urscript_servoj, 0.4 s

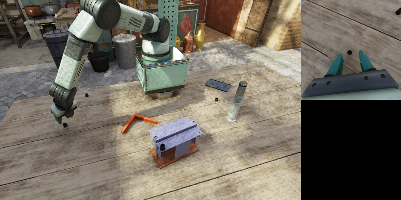R joints 46 62 -19 92 -27 29 -68, 175 -543 68, -40 -30 -87, -61 80 0, 49. Camera 873 -292 618, -77 20 -60, 27 96 -3
servoj([0.8096, 1.0788, -0.3323, 1.6116, -0.4758, 0.5015, -1.1953])
rq_move(121)

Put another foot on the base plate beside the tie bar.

servoj([0.8098, 1.1045, -0.3414, 1.6042, -0.4813, 0.4830, -1.1857])
